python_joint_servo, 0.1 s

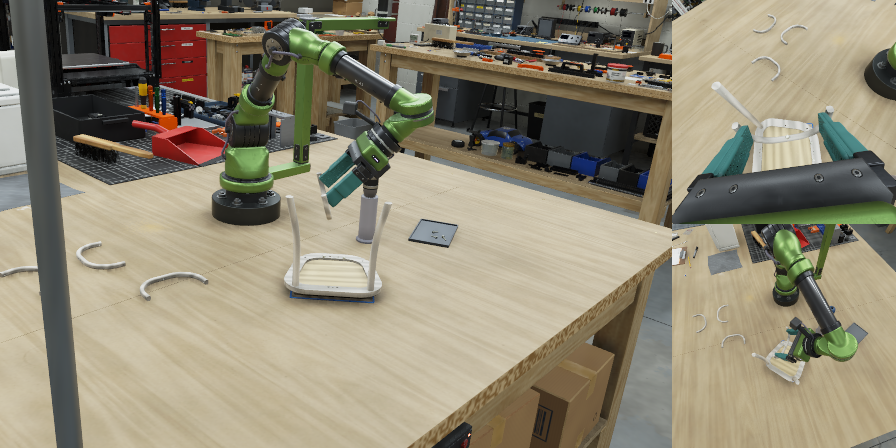R joints 25 39 36 80 -96 135 -84, 386 -121 195, -48 -49 -72, -75 66 4, 92. Camera 1208 -1032 596, -62 70 -36, 73 68 6
arm.servo_j([0.429, 0.678, 0.625, 1.402, -1.671, 2.350, -1.475])
arm.gripper.move(0.092)

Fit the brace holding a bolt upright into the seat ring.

arm.servo_j([0.453, 0.744, 0.585, 1.497, -1.754, 2.355, -1.373])
arm.gripper.move(0.094)
